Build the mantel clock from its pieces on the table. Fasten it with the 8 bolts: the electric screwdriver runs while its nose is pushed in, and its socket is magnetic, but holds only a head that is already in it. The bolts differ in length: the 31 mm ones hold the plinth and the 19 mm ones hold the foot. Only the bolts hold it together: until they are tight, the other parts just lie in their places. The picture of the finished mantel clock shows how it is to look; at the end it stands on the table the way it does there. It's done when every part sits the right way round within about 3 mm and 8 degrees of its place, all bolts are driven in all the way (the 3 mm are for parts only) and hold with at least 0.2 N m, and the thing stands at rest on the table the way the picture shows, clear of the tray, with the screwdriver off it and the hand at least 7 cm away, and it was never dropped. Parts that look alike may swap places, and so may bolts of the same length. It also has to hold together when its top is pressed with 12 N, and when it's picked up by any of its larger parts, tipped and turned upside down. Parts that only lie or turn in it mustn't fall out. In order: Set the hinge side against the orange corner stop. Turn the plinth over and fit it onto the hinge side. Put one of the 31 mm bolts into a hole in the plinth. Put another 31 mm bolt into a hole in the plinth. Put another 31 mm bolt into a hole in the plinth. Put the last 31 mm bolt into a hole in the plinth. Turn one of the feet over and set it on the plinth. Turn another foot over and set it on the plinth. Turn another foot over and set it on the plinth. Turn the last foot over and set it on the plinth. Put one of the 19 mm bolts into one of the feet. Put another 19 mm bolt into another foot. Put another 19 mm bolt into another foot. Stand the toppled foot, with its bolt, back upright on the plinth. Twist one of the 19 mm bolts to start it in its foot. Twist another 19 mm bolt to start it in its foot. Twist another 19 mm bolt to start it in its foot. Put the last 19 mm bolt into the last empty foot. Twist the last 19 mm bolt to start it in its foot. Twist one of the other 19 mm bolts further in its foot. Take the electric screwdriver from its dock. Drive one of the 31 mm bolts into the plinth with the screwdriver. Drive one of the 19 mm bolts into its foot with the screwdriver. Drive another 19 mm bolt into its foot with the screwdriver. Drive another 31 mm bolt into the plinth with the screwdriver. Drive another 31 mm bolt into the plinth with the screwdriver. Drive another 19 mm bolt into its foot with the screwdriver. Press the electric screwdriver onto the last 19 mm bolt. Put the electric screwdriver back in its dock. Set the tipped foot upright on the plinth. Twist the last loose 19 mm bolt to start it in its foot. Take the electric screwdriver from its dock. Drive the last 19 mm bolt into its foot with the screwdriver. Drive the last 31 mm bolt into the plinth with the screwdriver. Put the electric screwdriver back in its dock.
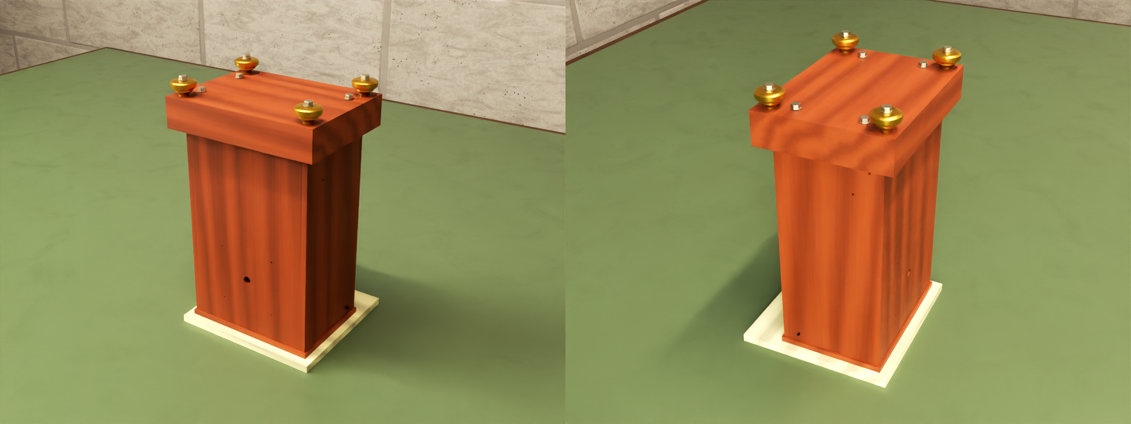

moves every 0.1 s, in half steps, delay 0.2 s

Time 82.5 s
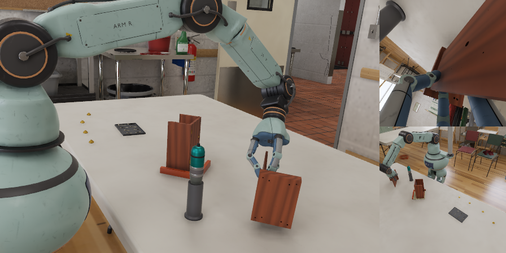C516 R555591462482573434597501474000t500489646i504504645m495505644e504496469

hold
hold
hold
hold
hold
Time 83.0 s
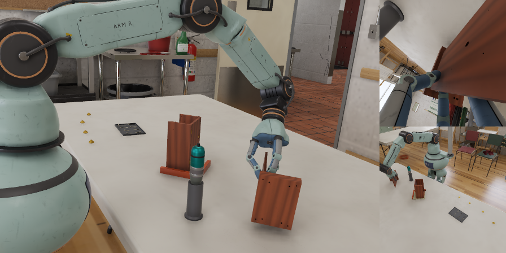C516 R555591462483573434597500475000t500489646i504504645m495505644e504495469

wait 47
R499508503497500499500
R496522506491502495500
R494530507491500495500
R496526506494500496500
R497516503
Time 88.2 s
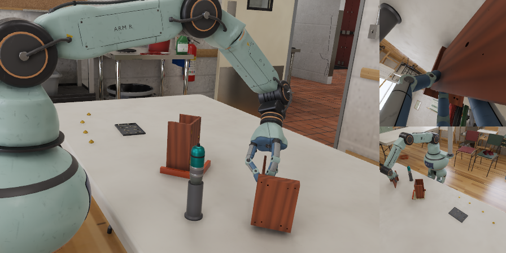C516 R555596463484571431597497474000t500489646i504504645m495505644e504500471

hold
R500502500
R500500500
hold
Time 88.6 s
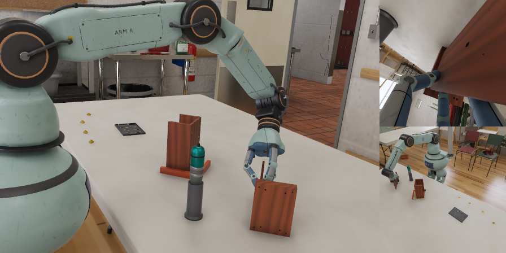C516 R554598463484570431597496474000t500489646i504504645m495505644e504502472

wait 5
R500500500500500500500t500521488i477485480m522486483
Rt500507496i491494494m508495495
Rt500499500i501500500m499500500
Rt500497500i503501500m497501500
Rt500496500i504502500m496502500
Rt500493500i509504500m494503501
Rt500493500i509504500m492503501
